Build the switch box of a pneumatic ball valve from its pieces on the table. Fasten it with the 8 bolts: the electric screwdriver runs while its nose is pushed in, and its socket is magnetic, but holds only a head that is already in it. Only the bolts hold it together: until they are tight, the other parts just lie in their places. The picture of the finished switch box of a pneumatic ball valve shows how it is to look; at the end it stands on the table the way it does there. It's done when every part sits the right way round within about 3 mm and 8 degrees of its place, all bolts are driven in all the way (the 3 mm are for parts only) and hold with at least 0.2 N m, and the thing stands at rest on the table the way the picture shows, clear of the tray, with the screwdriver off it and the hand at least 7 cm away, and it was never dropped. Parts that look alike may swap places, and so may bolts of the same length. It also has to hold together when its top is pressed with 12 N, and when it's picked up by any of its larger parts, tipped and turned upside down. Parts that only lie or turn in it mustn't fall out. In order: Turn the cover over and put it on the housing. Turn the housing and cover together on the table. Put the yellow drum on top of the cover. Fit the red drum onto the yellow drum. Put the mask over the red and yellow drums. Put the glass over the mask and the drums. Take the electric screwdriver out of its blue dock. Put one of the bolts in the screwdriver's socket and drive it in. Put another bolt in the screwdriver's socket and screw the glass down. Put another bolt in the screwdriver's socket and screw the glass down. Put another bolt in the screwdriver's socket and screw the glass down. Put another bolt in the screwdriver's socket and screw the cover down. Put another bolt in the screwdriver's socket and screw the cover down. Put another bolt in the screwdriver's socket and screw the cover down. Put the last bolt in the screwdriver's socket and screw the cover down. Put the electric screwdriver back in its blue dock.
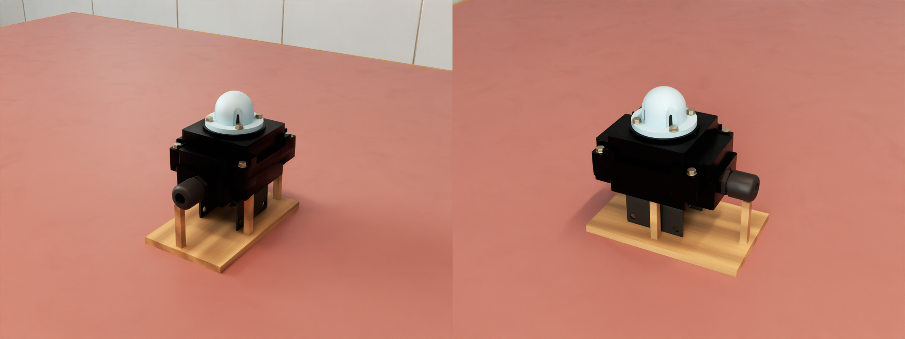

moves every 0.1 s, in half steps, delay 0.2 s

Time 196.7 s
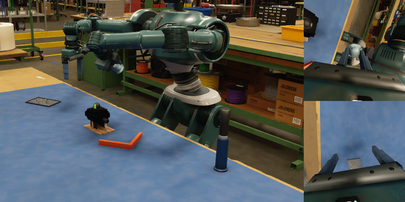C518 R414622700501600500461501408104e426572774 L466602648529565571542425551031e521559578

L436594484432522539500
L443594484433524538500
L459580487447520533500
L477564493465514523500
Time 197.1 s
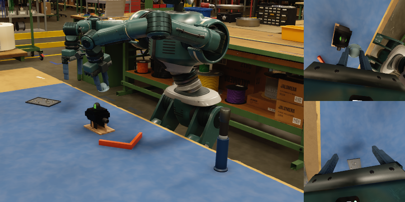C518 R414622700501600500461501408104e426572774 L452622645514596525567473569031e508549592

L490546498480508513500
L497526500
L500512503498500501500
hold
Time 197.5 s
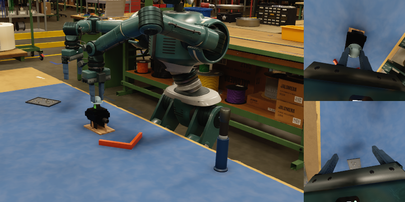C518 R414622700501600500461501408104e426572774 L447634643501600500575499566031e501547602

hold
hold
hold
hold
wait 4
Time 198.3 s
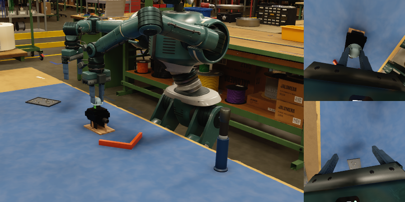C518 R414622700501600500461501408104e426572774 L447635644501600500575499566031e500547602

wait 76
L500504500
L498506501
L498508501
L498508501
L501506502
L501506502
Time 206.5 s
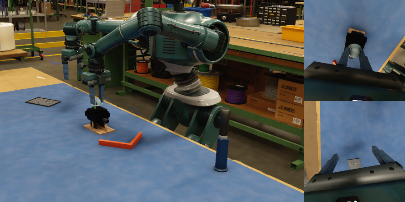C518 R414622700501600500461501408104e426572774 L447636644501600500575499566031e500548602

L500508500
L499510498
L499512498
L500512500
